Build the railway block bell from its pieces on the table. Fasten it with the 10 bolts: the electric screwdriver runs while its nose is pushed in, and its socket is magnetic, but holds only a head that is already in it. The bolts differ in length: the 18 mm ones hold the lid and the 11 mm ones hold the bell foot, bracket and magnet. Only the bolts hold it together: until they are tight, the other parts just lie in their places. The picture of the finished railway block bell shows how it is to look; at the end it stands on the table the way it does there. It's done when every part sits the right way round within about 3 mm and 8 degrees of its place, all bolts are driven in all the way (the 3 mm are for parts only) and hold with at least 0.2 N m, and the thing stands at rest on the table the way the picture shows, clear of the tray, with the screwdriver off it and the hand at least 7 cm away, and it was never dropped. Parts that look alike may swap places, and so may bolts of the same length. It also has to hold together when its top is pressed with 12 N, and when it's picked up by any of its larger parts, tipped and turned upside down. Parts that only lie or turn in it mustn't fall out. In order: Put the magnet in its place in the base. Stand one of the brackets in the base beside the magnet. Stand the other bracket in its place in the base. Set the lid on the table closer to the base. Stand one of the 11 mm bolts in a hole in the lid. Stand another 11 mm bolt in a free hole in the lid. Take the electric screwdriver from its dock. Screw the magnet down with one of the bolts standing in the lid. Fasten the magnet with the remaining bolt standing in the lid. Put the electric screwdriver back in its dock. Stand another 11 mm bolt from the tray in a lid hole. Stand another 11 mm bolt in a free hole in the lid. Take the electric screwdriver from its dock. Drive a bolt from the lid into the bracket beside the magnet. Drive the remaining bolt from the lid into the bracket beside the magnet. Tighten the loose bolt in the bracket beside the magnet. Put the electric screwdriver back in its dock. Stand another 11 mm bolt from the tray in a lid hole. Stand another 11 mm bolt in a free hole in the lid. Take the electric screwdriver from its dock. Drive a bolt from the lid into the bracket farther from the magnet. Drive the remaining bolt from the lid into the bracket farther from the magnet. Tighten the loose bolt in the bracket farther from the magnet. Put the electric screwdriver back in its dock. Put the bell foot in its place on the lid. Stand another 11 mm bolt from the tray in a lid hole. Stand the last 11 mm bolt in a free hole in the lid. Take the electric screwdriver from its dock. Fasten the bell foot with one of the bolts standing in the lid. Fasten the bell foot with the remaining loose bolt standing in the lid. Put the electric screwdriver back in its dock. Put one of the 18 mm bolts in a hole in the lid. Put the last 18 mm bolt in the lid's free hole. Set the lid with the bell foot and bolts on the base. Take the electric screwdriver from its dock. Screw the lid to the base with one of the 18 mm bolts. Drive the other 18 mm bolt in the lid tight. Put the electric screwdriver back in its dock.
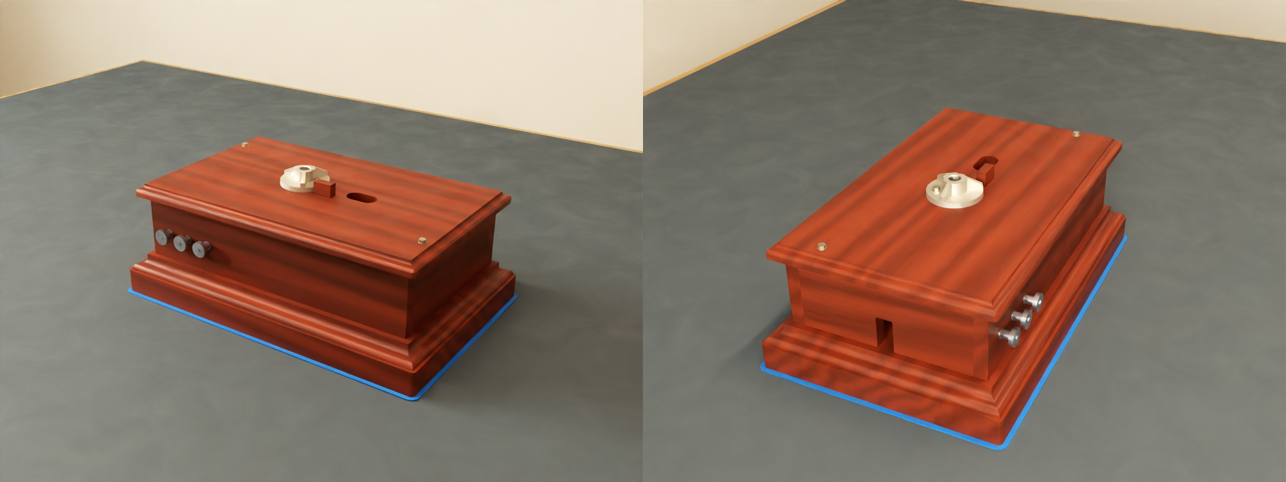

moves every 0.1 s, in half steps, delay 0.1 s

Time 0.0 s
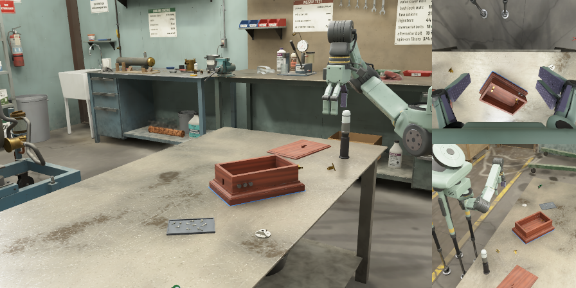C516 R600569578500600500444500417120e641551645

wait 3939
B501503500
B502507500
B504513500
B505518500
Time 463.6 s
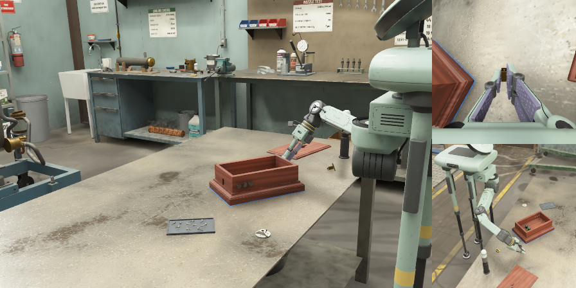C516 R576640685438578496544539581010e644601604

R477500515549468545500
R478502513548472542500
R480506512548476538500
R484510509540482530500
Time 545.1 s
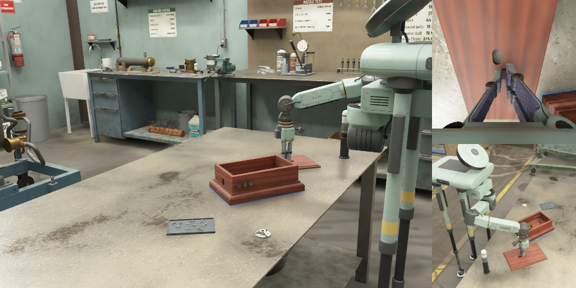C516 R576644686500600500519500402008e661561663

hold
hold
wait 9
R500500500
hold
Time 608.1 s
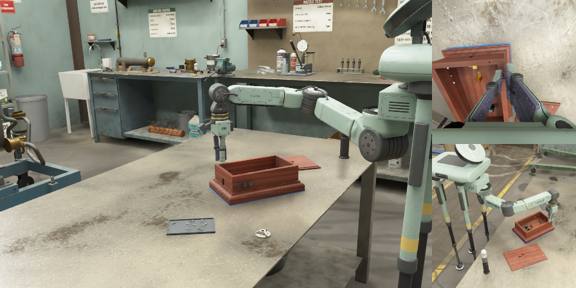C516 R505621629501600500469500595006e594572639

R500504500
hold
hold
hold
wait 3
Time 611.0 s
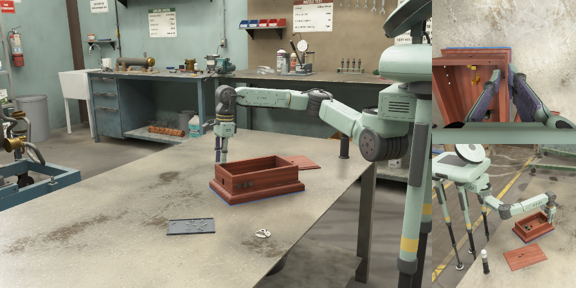C516 R506622628488599495462500593014e600575642

R506500502481500544500
R506500502480500546500
R506500502480500546500
R507500503480500546500
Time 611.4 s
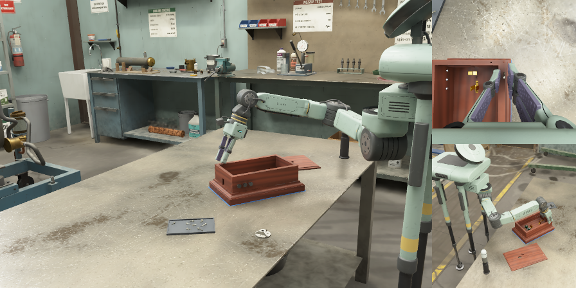C516 R507622629457588482461500592014e619587649

R507502503480500546500
R506502502480500546500e569616484
R506504502481500544500
R506506502481500544500
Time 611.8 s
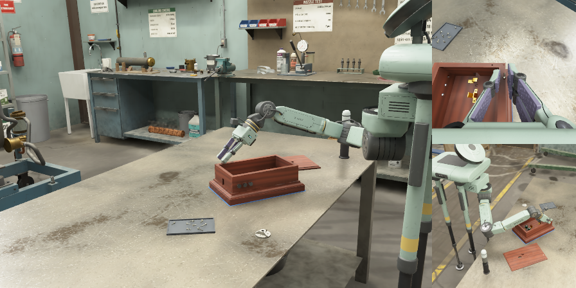C516 R509622629430565471461500592014e635608648

R504502501485500539500
R502502501489500528500
R502502501492500516500
hold
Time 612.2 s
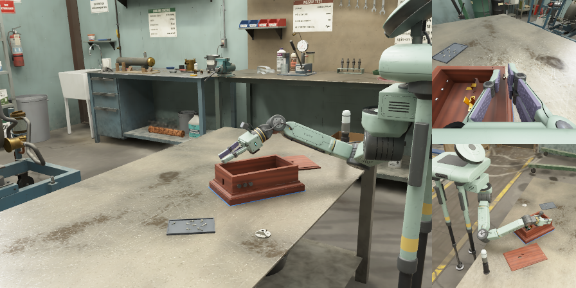C516 R510623630416543465462500592014e644629641

R500500500499500502500
hold
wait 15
R500502500
R500504500
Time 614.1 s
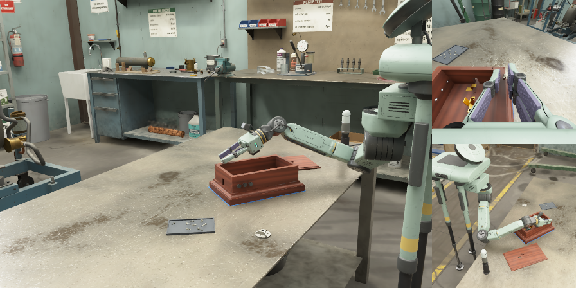C516 R510623630416541465462500592014e644632639

hold
hold
R500500500500500500486
hold
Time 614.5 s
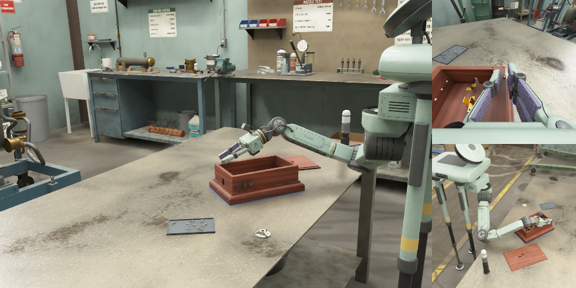C516 R510623630416541465462500592014e644632639

hold
hold
hold
hold
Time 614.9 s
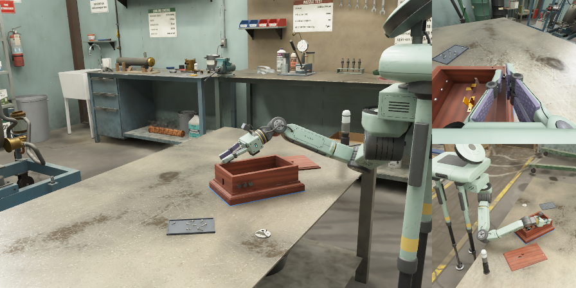C516 R510623630416541465462500592006e644632639

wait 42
R500498500
R500494500
R504486501497502497500
R507476505494504493500
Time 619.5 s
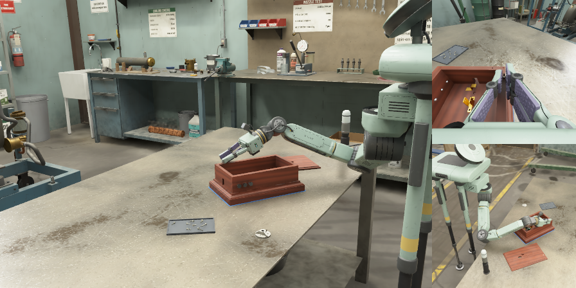C516 R510623630416541465462500592006e644632640

R519470512485510483500
R535466520476518474500
R555470530467524464500
R571476538462528455500
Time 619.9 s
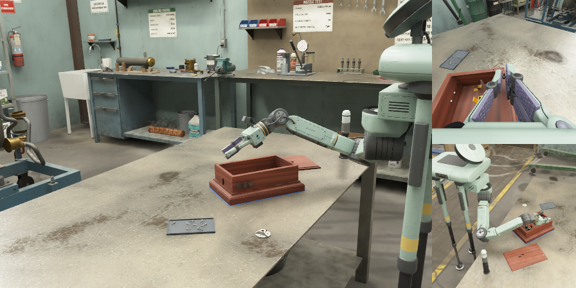C516 R514617632418547467470514594006e647623643

R581488546462532453500
R588498549464536454500
R593504553467538457500
R595508554469538458500
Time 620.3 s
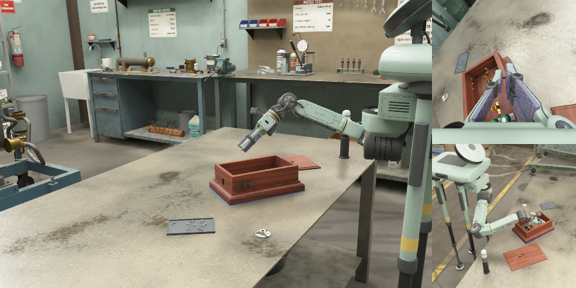C516 R531614642429564470503545589006e656609644

R596510552471538459500
R594512551475540460500
R593516553478540463500
R593520553478542463500
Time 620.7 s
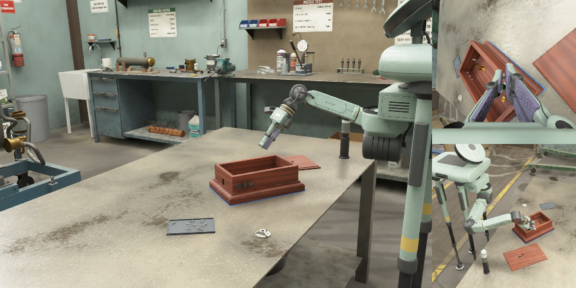C516 R551615653442577474542556571006e668598642

R591524552480542464500
R591526552484542464500
R594528551486546465500
R592528551488548465500
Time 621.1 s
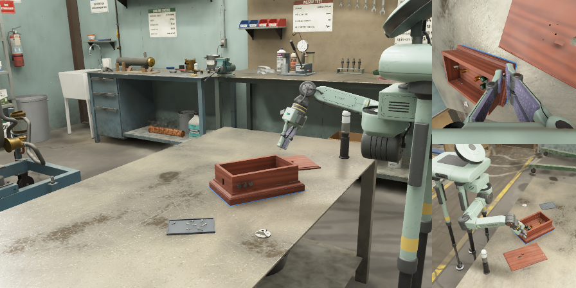C516 R571620664456587478575549544006e676589638

R594532551488550465500
R591536548490550466500
R586544548493556463500
R579548545495558464500
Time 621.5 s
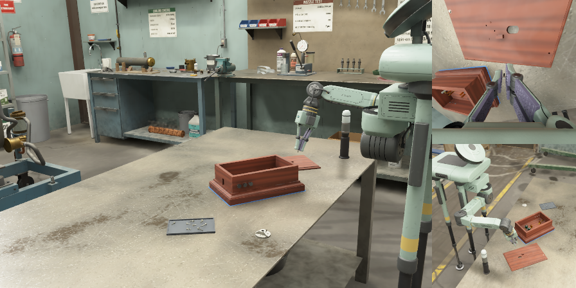C516 R591627675472594483595530508006e682582634

R564548535498550467500
R550548526500544472500
R531540519501532481500
R515530510502518490500
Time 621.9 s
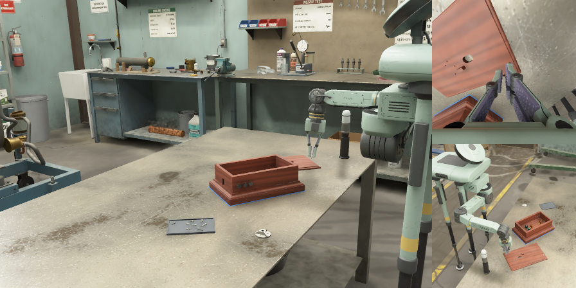C516 R606638683490599488595506470006e682577633

R505518504
R500510500501502498500
R500504500
hold
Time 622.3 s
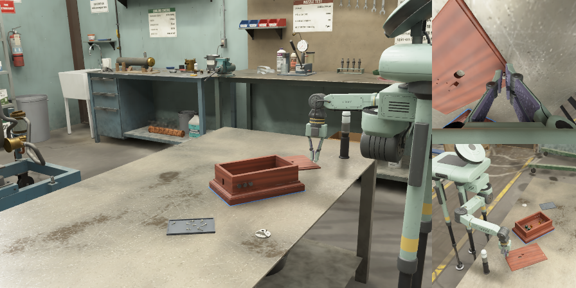C516 R608642685493599489592502462006e681577633

hold
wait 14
R500502500503500499500
hold
hold
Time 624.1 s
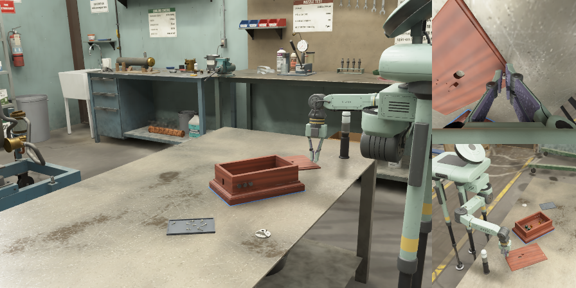C516 R608642685494599490592502462006e681577633

hold
hold
R500504500
R500508500
R500508500
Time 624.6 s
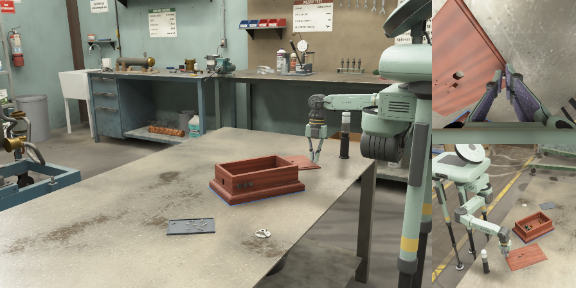C516 R608643685494599490592502462006e681577633

hold
hold
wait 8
R500500500500500500514
R500500500500500500506
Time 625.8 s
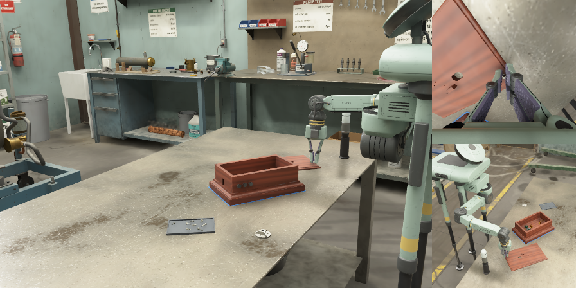C516 R608644685494599490592502462006e681577633

hold
hold
hold
hold
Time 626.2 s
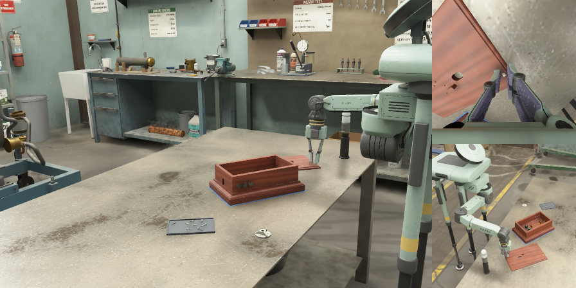C516 R608644685494599490592502462012e681577633

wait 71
R500496500
R500490500500500500504
R502480501500502500500
R507466505501506498506
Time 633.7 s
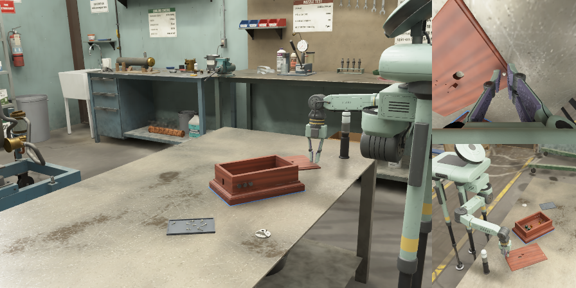C516 R608642685494599490592502462016e681577633

R515444510501512498500e503478493
R527426515501518498507
R537414521501522496500
R544410525501526496510
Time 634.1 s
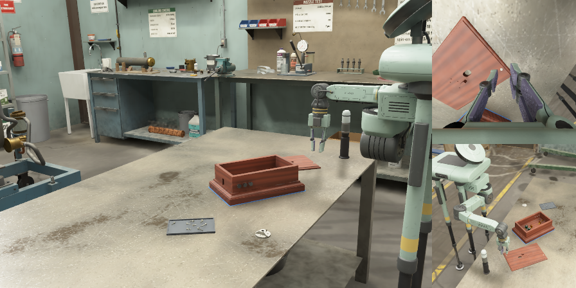C516 R612629687495600492588501452027e682572631

R549410530501528496500
R552414533501526496510
R555416536502526494500
R558418538502528494510
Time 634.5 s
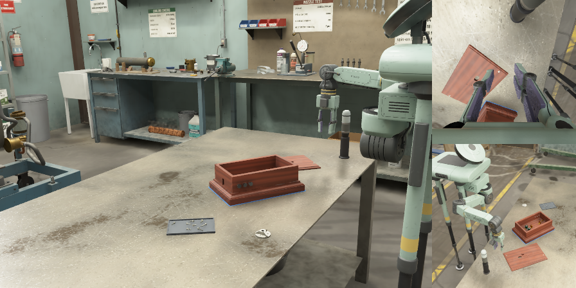C516 R624608695496600494575499434042e681559627

R564422540503530497500e489484500
R566430540503530497509e489496506
R567438543504534495500e483498511
R561450541504534495504e480498514
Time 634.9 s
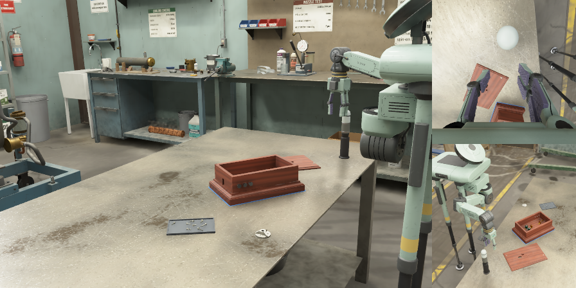C516 R637593702497600497560499420057e679557627

R557470537504534495500
R544490530504528495500
R528504517503518497500
R512512509501510498500
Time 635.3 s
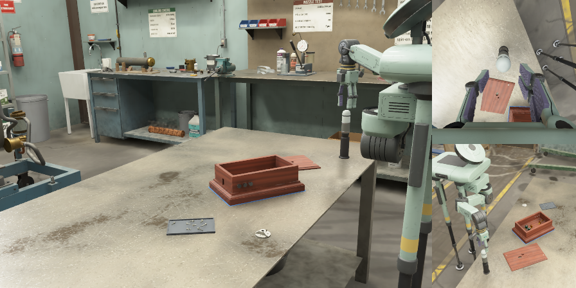C516 R648588710499600500540500409060e676556629

R505510504501504498500
R502506501
hold
hold
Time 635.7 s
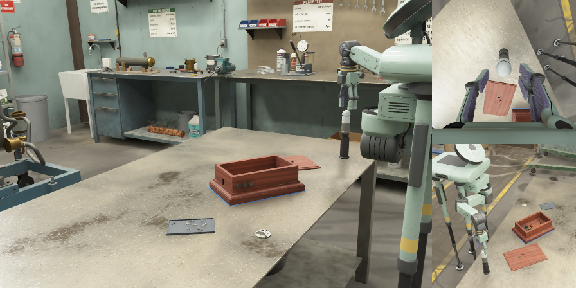C516 R649589710500600500538500407060e676557629

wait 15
R500502500
R498512499
R498526499
R499546502
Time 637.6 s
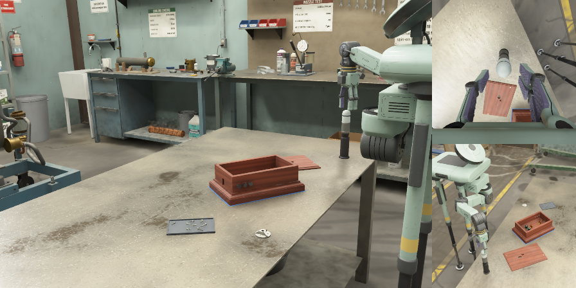C516 R648590710500600500538500408060e677557629

R500564500
R500576500
R502574501
R502562501
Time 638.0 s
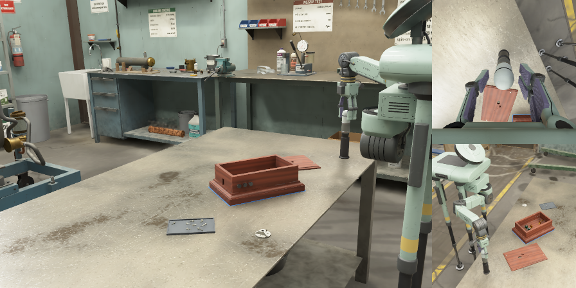C516 R648605710500600500538500408060e682565629

R500548500
R500528500
R500514500
hold
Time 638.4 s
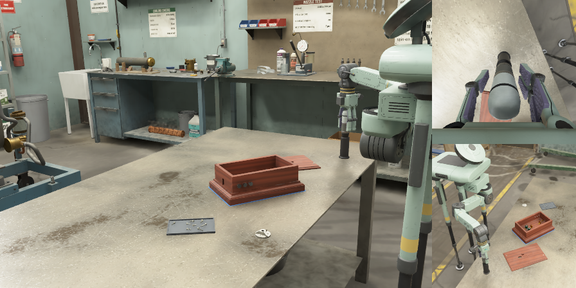C516 R648614710500600500538500408060e684568629

hold
R500500500500500500460
R500500500500500500460
R500500500500500500460
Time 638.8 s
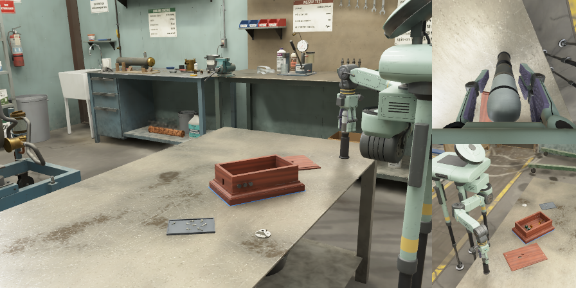C516 R648614710500600500538500408058e684568628

R500498500500500500460
R500498500500500500460
hold
hold
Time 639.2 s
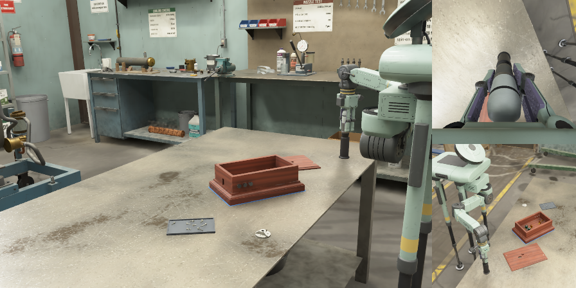C516 R648614710500600500538500408035e684568628

hold
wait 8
R500498500
R500496500
R500486500
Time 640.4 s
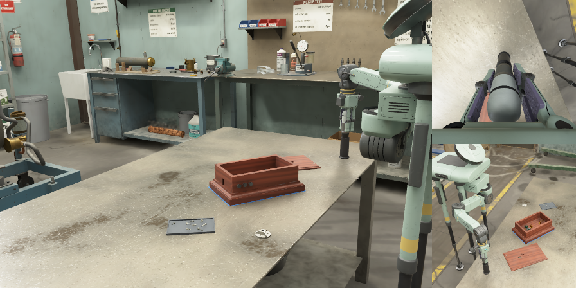C516 R648614710500600500538500408035e684568629

R500474500
R500460500
R500446500
R500434500
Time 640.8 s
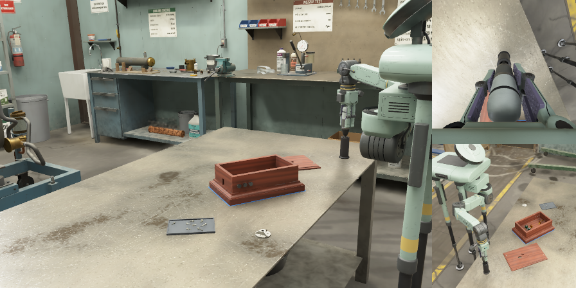C516 R649608710500600500538500408035e683566629

R500428500
R500426500
R498422499
R493430495500498500500e478480507
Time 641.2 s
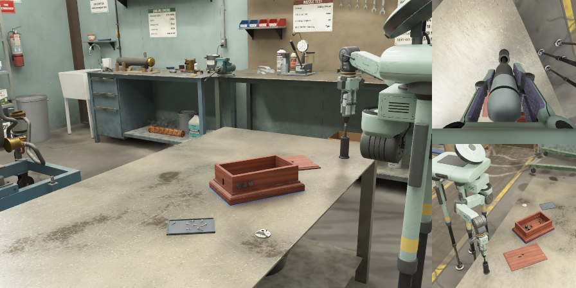C516 R649593710500600500538500408035e679559629

R485448488500492500500
R470474478500482500500
R452496469501474498500
R439516459501466498500
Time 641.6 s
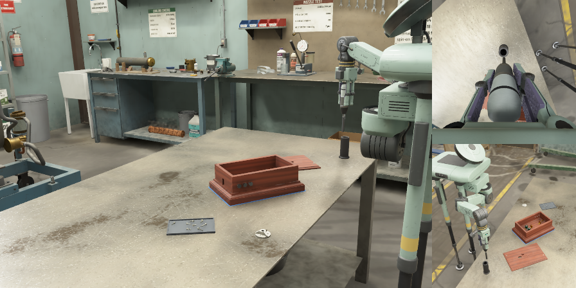C516 R644584707500600500547500412035e676556629

R428532453497460501500
R421542448497456501500
R416546446499454502500
R418544445499454502500e505532510
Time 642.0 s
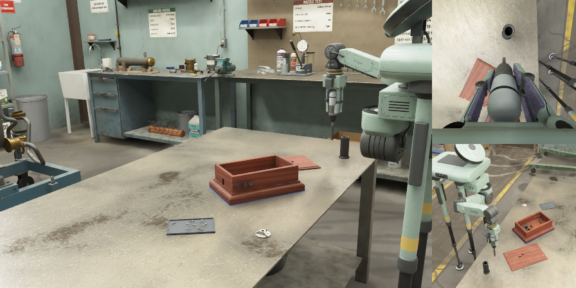C516 R628592696501600500571500430035e679558628

R418544445499456502500
R428538453499462502500
R442534462498468499500
R461526474498478499500
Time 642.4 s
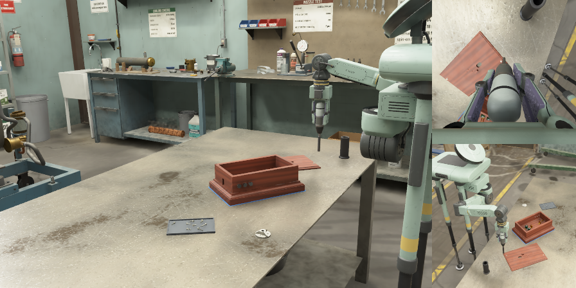C516 R611601686500600501589500455035e680564630

R478516485499488502500
R491508495
R498504499
R500502500500500500500
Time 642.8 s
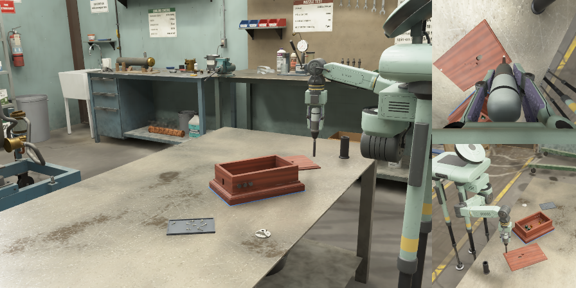C516 R607605683500600500592500462035e679566632

hold
hold
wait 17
R500508500
R500522500
